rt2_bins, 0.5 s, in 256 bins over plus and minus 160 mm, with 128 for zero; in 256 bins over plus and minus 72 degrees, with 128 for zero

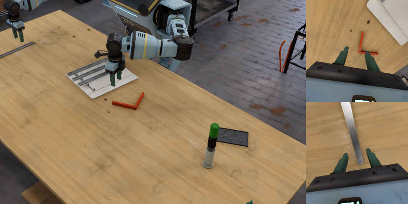R 559 -543 831, -1 1 -100, 3 -100 -1, 55. L 525 300 941, 0 0 -100, -94 -34 0, 50. Base. Camera 1497 1420 2036, -57 -52 -64, -69 73 3

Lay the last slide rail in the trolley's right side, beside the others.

0 128 127 114 128 128 128 127 128 128 128 128 128 128 138 128 128 128
